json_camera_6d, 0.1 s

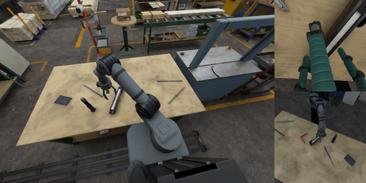R -266 30 906, 1 57 82, 43 -74 51, 94. Base. Camera 867, 0 -56 -83
{"arm": {"position": [-0.266, 0.030, 0.906], "rotation": [-0.903, -0.348, 0.252, 0.429, -0.742, 0.514], "gripper": 0.094}, "base": [0.000, 0.000, 0.000]}

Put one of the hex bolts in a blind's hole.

{"arm": {"position": [-0.268, -0.003, 0.930], "rotation": [-0.794, -0.502, 0.342, 0.608, -0.654, 0.451], "gripper": 0.107}, "base": [0.000, 0.000, 0.000]}
